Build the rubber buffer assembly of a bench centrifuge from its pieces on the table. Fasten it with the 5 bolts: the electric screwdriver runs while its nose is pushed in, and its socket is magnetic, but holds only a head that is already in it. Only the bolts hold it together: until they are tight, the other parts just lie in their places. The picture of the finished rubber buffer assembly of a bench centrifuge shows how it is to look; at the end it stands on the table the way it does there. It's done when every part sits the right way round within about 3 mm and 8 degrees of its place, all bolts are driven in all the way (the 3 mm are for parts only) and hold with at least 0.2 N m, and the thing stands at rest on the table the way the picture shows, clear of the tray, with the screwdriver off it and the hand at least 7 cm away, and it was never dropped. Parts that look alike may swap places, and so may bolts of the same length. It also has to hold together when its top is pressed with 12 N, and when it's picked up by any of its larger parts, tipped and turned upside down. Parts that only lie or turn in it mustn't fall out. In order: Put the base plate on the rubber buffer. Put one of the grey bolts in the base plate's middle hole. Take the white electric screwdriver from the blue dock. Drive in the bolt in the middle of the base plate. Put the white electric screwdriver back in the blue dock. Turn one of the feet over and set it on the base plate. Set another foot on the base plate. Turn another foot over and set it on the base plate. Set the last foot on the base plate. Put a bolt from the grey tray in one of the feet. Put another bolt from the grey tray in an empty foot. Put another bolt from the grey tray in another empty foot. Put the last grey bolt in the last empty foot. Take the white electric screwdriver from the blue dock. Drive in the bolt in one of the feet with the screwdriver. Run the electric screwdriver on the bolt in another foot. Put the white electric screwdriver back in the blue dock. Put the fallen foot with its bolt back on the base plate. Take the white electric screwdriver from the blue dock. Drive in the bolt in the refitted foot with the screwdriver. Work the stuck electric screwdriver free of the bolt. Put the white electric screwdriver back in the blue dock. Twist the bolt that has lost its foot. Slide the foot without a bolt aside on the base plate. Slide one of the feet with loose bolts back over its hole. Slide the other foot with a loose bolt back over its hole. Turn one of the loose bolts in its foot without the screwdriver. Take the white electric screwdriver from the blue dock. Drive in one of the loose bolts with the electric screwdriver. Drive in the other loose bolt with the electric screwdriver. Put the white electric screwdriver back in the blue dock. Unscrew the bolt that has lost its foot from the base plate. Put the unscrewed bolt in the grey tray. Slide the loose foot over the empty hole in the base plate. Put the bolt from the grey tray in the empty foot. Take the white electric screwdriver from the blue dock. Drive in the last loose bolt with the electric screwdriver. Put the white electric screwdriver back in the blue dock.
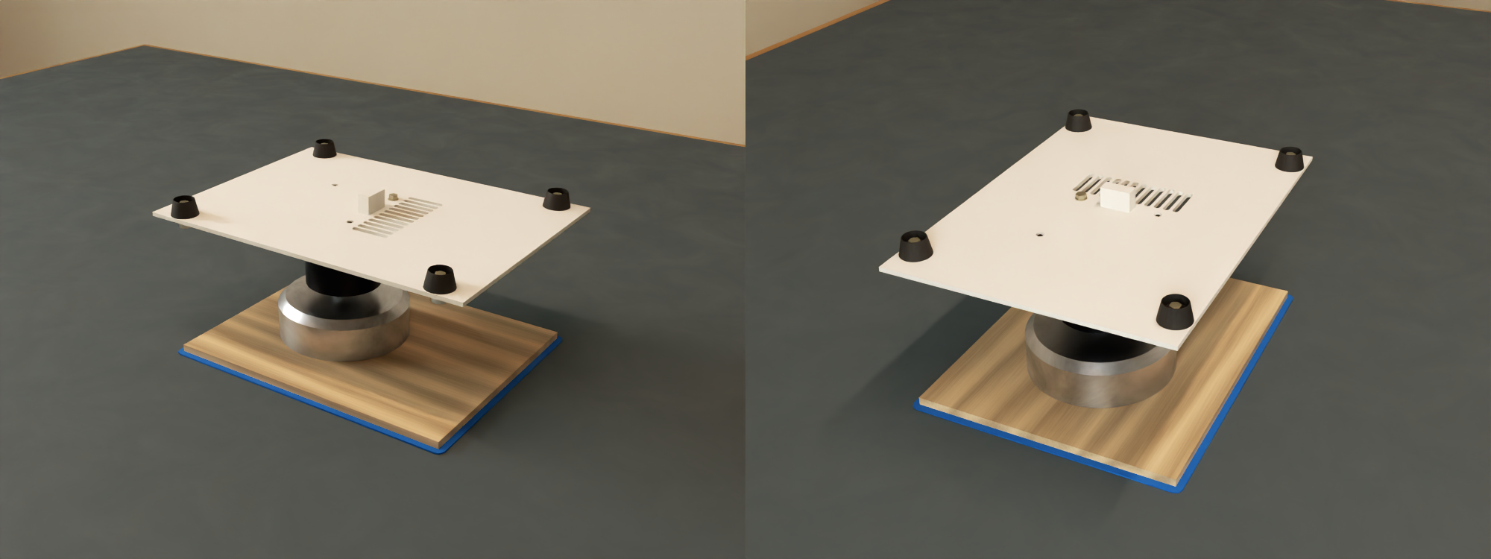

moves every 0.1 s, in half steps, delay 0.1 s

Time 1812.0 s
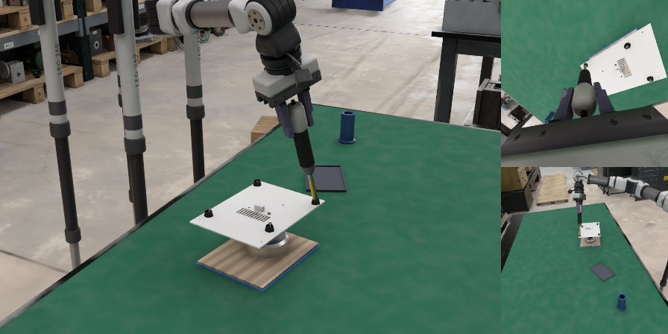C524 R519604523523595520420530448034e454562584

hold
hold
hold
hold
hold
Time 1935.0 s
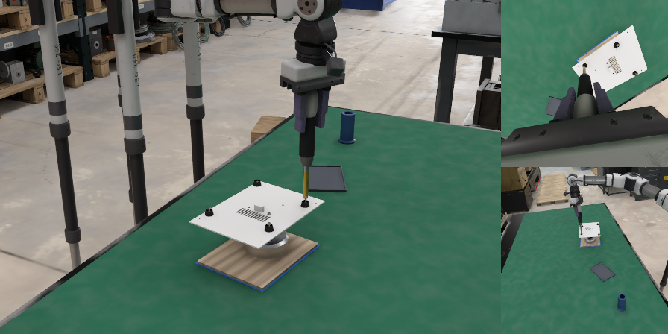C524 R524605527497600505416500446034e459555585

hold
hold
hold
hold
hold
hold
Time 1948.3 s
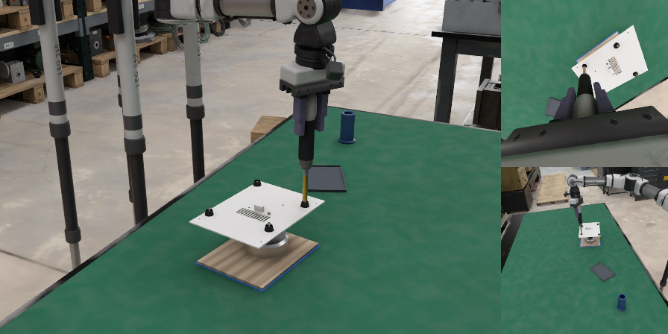C524 R523607527497600505416500446034e458556585

hold
hold
hold
hold
hold
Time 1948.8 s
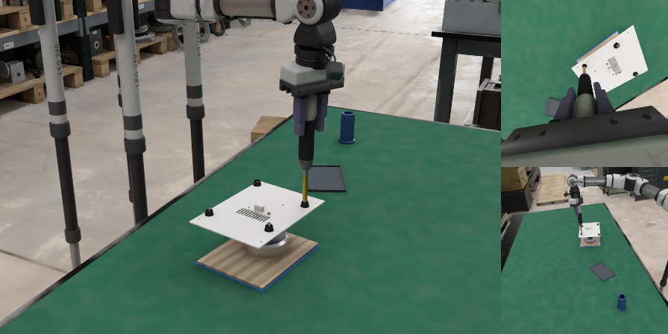C524 R523607527497600505416500446034e458556585

hold
hold
hold
hold
hold
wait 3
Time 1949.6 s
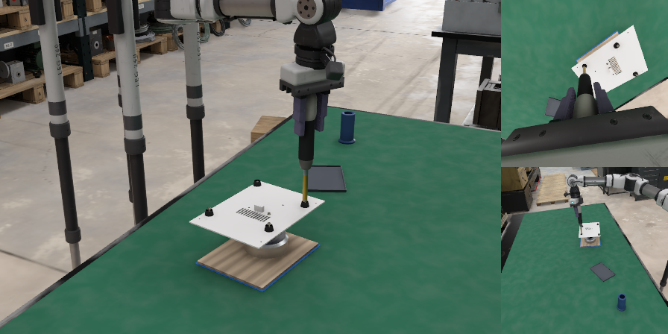C524 R523607527497600505416500446034e458556585

hold
hold
hold
hold
hold
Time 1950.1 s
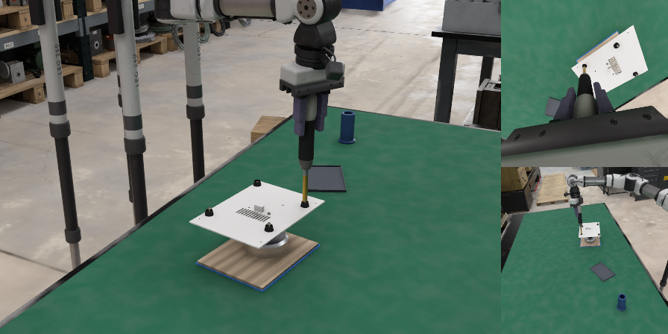C524 R523607527497600505416500446034e458556585

hold
hold
hold
hold
hold
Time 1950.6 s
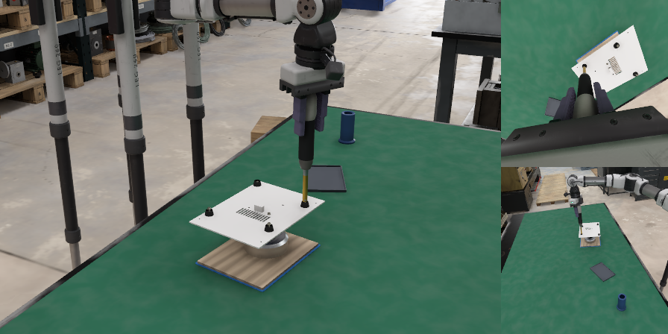C524 R523607527497600505416500446034e458556585

hold
hold
hold
hold
hold
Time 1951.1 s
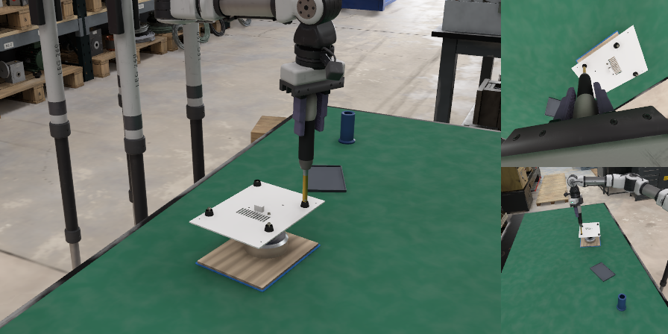C524 R523607527497600505416500446034e458556585

hold
hold
hold
hold
hold
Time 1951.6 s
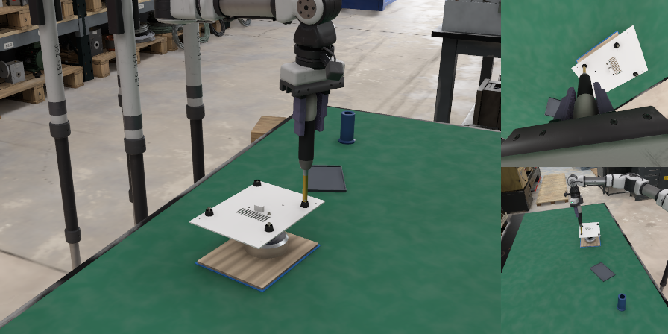C524 R523607527497600505416500446034e458556585

hold
hold
hold
hold
hold
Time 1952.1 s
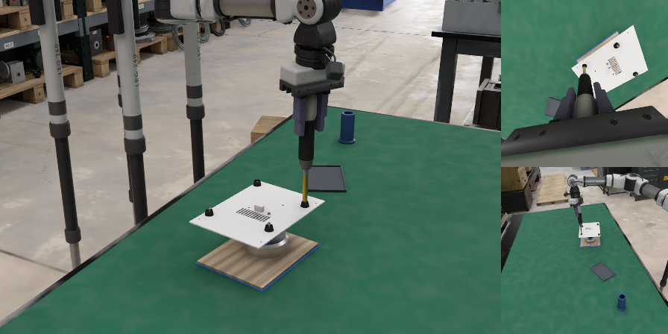C524 R523607527497600505416500446034e458556585

R499500502
R499502502
R499504502
R499506502
R499508502
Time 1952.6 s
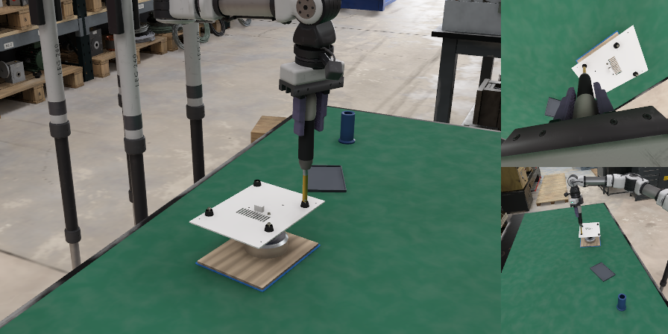C524 R523607527498600504416500446034e458556585

R499510502502500501500
R500510500
R502510501
hold
hold
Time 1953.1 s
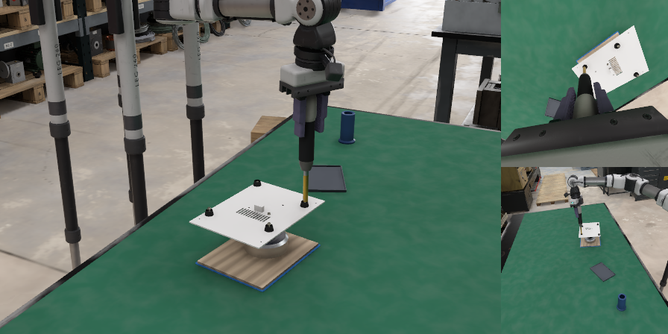C524 R523607527497600504416500446034e458556585

R499508502
hold
hold
hold
hold
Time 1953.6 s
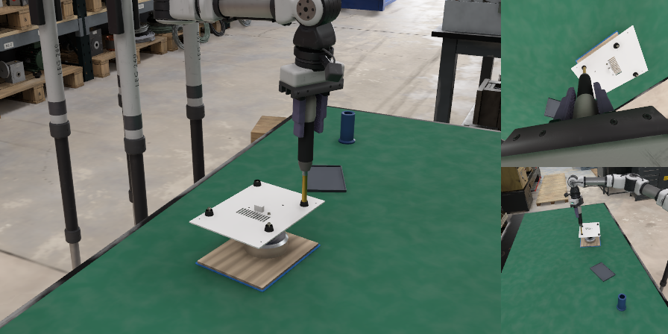C524 R523607527497600505416500446034e459556585

hold
hold
hold
hold
hold
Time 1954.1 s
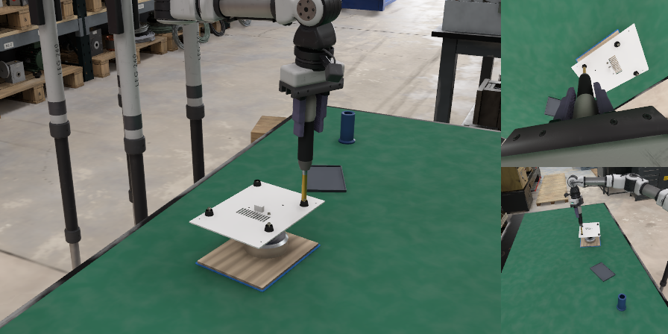C524 R524607527498600505416501446034e458557585

hold
R503504502
R504502498
R500500497
R500498500
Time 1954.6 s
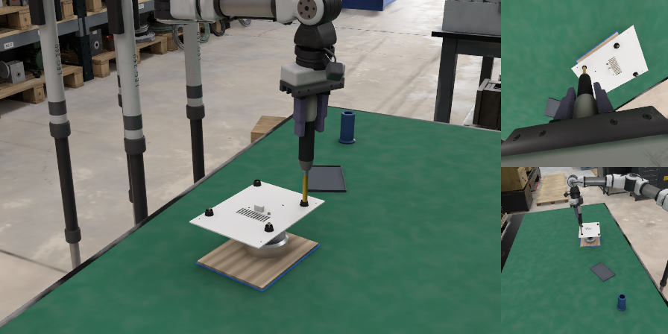C524 R523607527497600504416500446034e459556585

R502498501
R502498501
R502496501
hold
hold
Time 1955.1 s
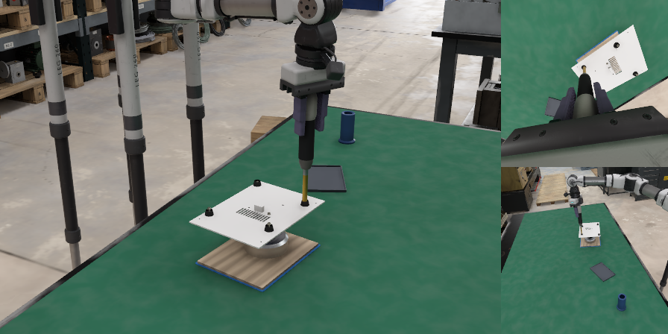C524 R524606527497600505416500446034e459556585

hold
hold
hold
hold
hold
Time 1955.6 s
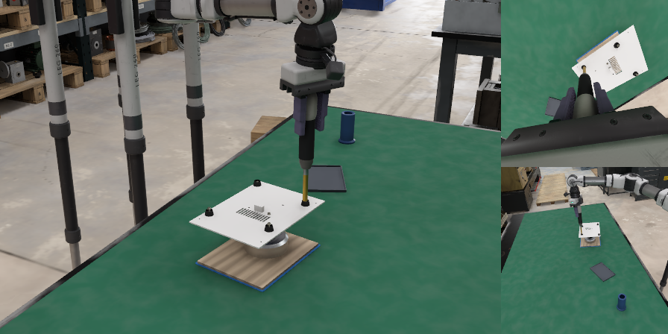C524 R524606527497600505416500446034e459556585

hold
hold
hold
hold
hold
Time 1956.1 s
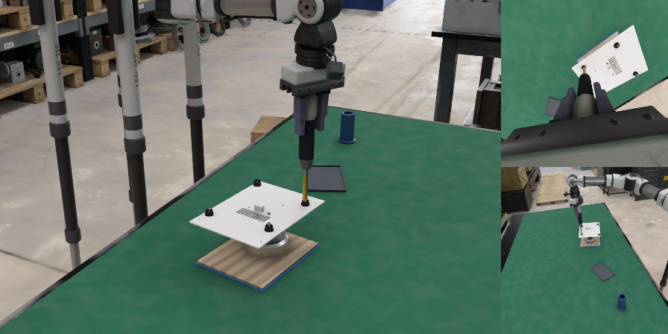C524 R524606527497600505416500446034e459556585

hold
hold
hold
hold
hold
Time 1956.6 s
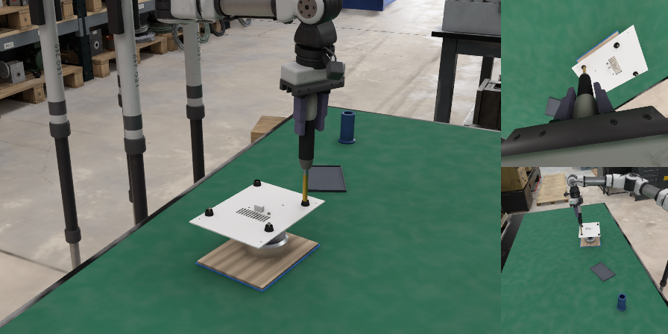C524 R524606527497600505416500446034e459556585

hold
hold
hold
hold
hold
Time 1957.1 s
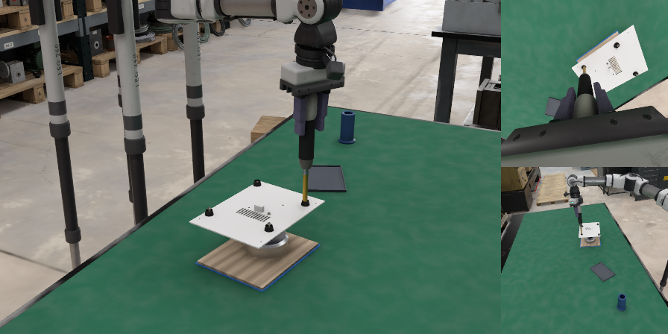C524 R524606527497600505416500446034e459556585

hold
hold
hold
hold
hold
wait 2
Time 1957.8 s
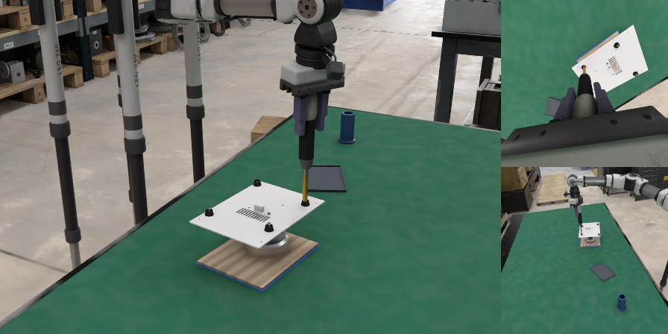C524 R524606527497600505416500446034e459556585

hold
hold
hold
hold
hold
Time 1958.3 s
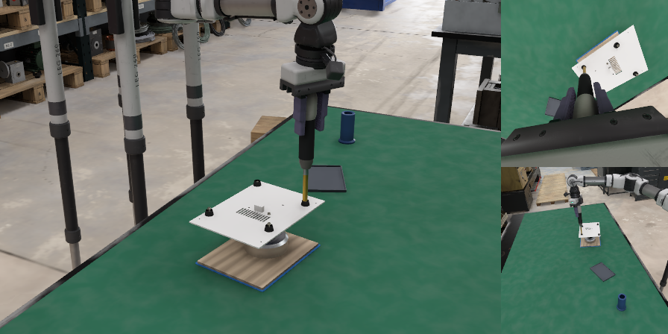C524 R524606527497600505416500446034e459556585

hold
hold
hold
hold
hold
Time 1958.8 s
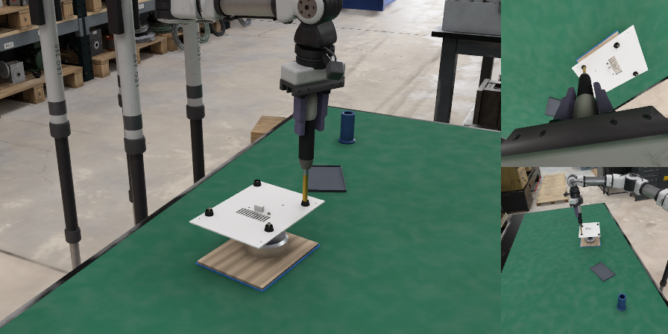C524 R524606527497600505416500446034e459556585

hold
hold
hold
hold
hold
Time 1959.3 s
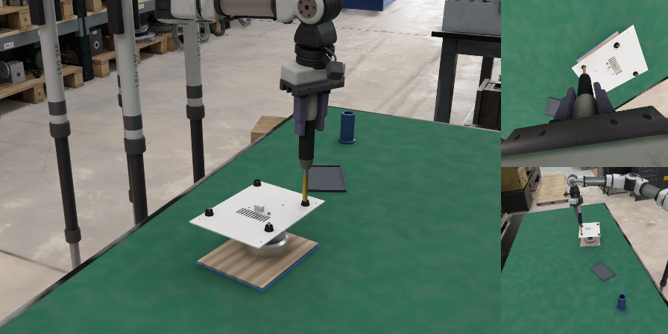C524 R524606527497600505416500446034e459556585

hold
hold
hold
hold
hold
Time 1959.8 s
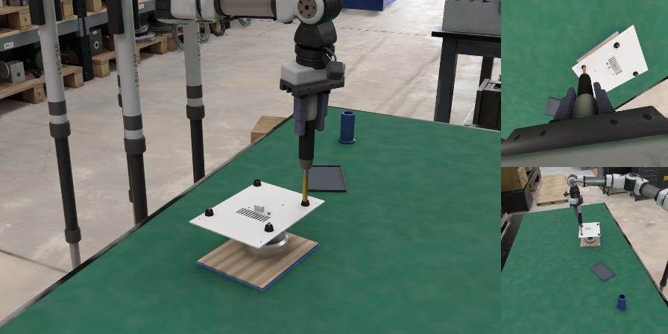C524 R524606527497600505416500446034e459556585

hold
hold
hold
hold
hold
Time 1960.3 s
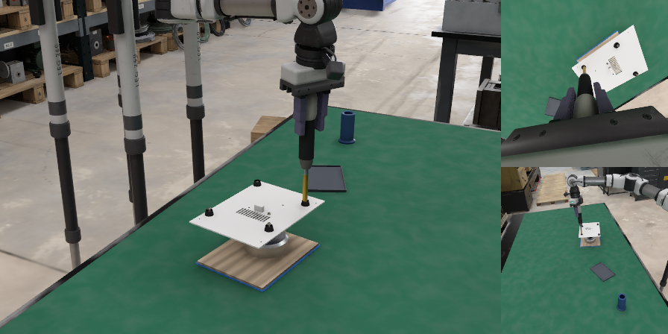C524 R524606527497600505416500446034e459556585

hold
hold
hold
hold
hold
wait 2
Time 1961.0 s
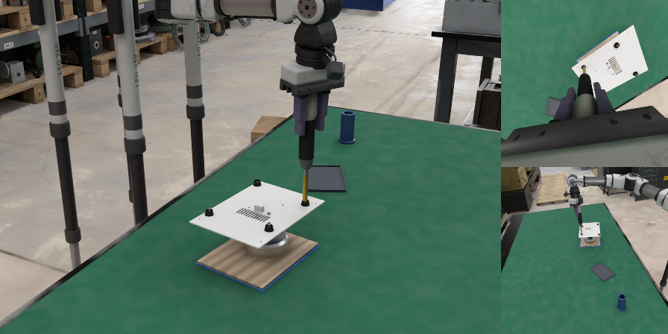C524 R524606527497600505416500446034e459556585

hold
hold
hold
hold
hold
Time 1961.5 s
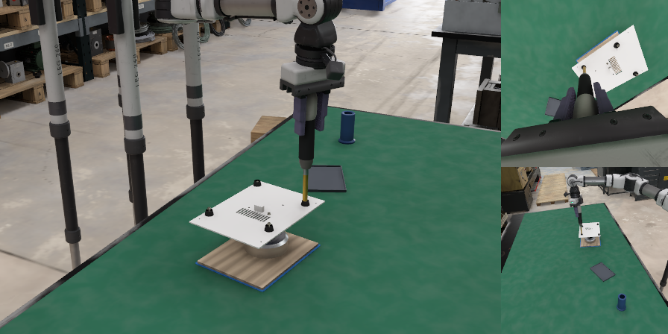C524 R524606527497600505416500446034e459556585

hold
hold
hold
hold
hold
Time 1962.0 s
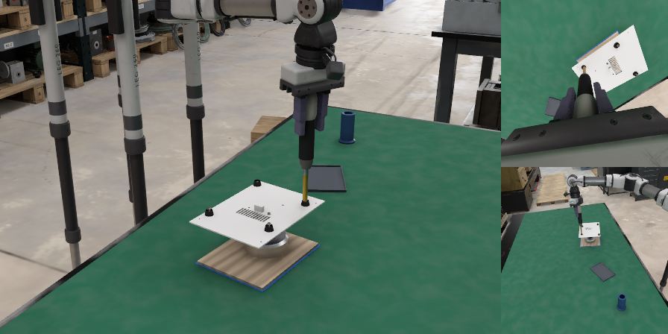C524 R524606527497600505416500446034e459556585

R500500500
R500504500
R500506500
R500508500
R502510501
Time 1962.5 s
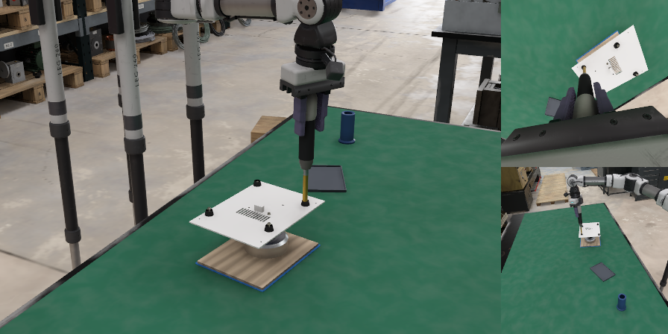C524 R524607527497600505416500446034e459556585

R502510501
hold
R500508500
R500506500
R498502496
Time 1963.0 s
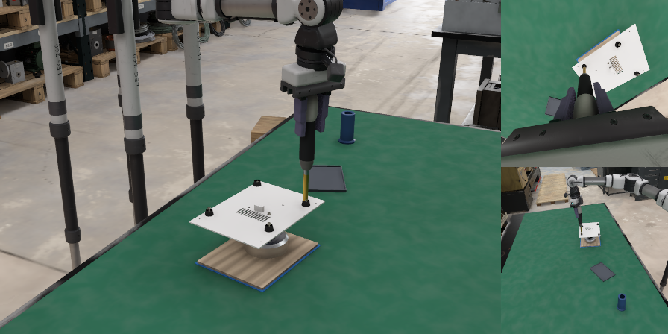C524 R524607527498600505416501446034e459557585

R496498499
R499496502
R499496502
hold
hold
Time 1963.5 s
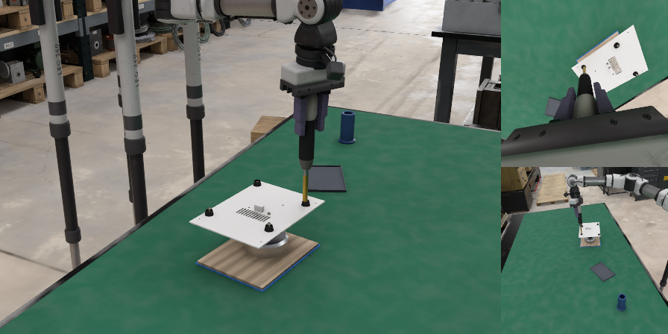C524 R523607527497600505416500446034e458556585

R500496500
hold
hold
hold
hold
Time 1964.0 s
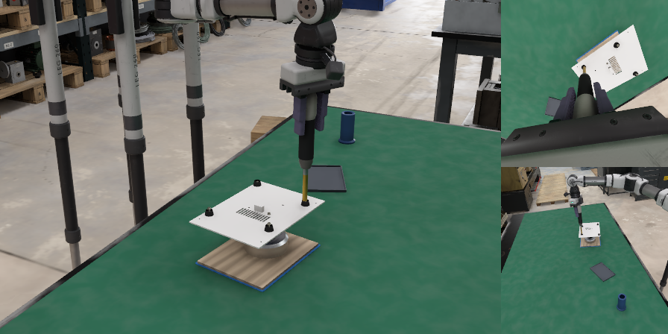C524 R523606527497600505416500446034e459556585

hold
hold
hold
hold
hold
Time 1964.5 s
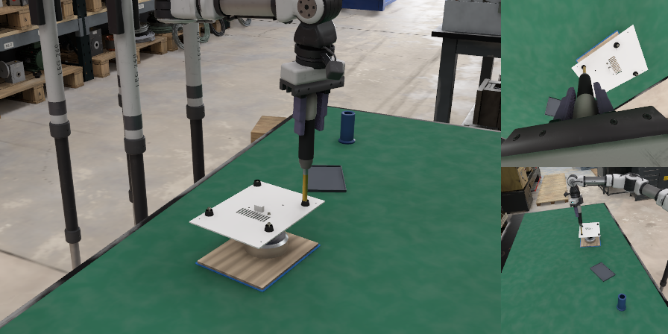C524 R523606527497600505416500446034e459556585

hold
hold
hold
hold
hold
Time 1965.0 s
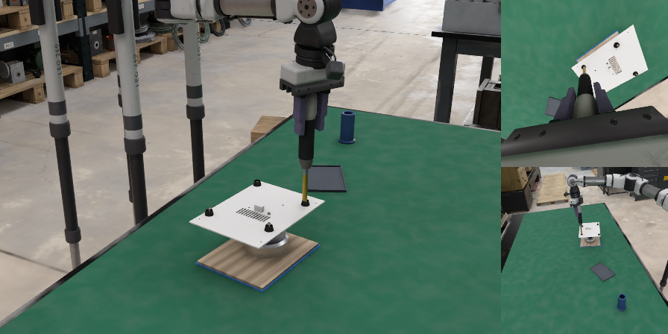C524 R523606527497600505416500446034e459556585

hold
hold
hold
hold
hold
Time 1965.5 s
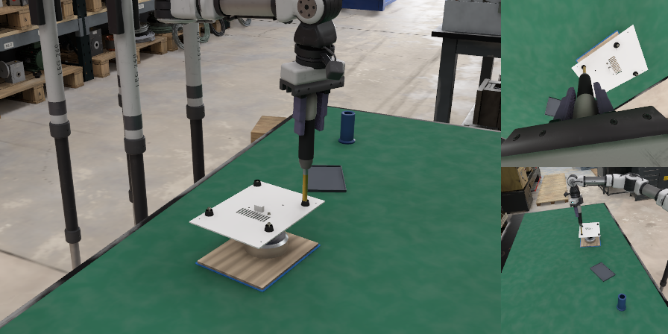C524 R523606527497600505416500446034e459556585

R500500500
R502504501
R500506503
R499506502
R500510500
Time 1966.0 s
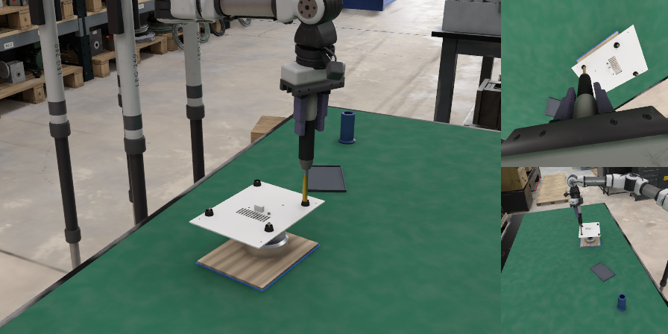C524 R523607527497600505416500446034e458556585

R500510500
R500510500
R500508500
hold
hold
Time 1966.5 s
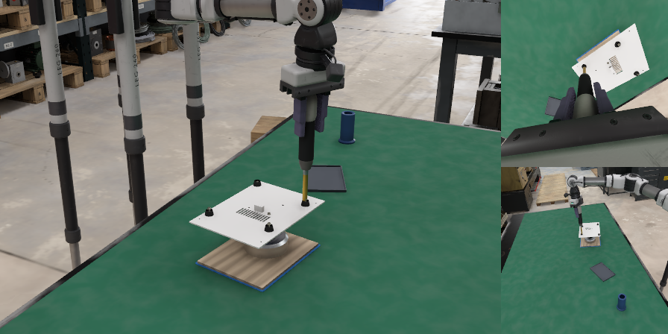C524 R524607528498600506416501446034e459557585

R496506499
R498502503
R502498501
R500496497
R500496497
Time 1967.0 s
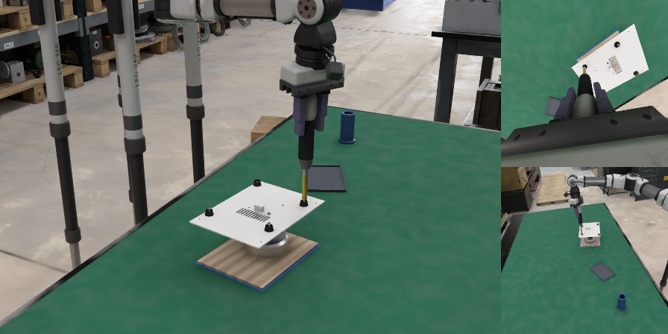C524 R524607528497600505416500446034e459556585

hold
hold
hold
hold
hold
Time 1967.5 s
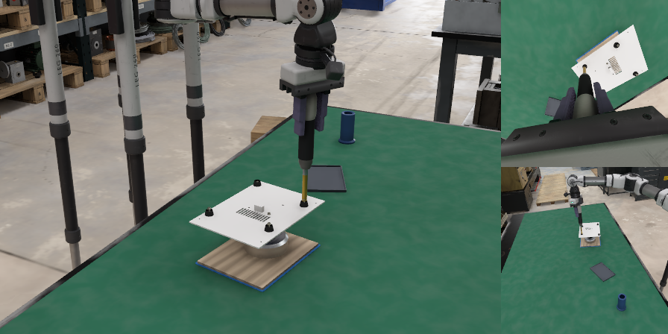C524 R523607527497600505416500446034e459556585

hold
hold
hold
hold
hold
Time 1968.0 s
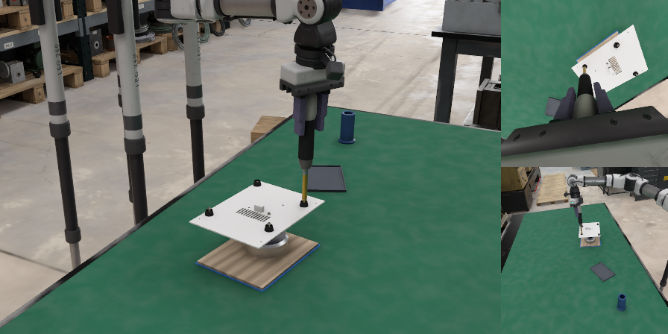C524 R523607527497600505416500446034e459556585

hold
hold
hold
hold
hold
hold
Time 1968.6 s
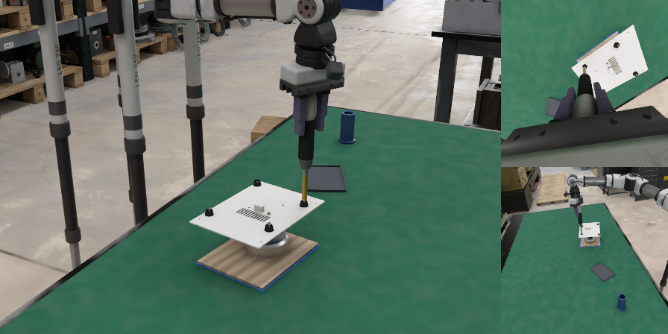C524 R523607527497600505416500446034e459556585

hold
hold
hold
hold
hold
hold
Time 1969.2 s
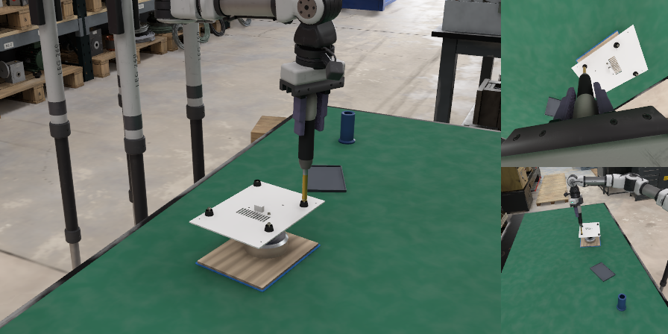C524 R523607527497600505416500446034e459556585

R500500500
R500504500
R500506500
R502508501
R502510501
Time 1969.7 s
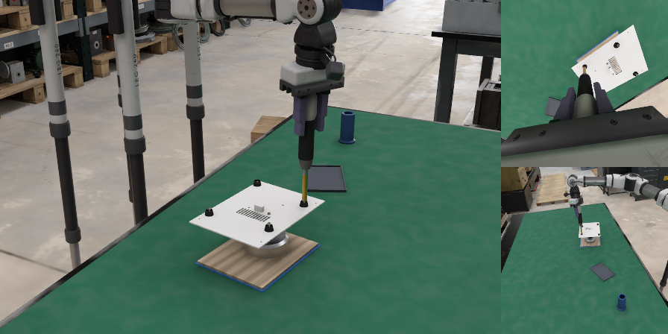C524 R523607527497600505416500446034e459556585

R499510502
hold
hold
R499504502
hold
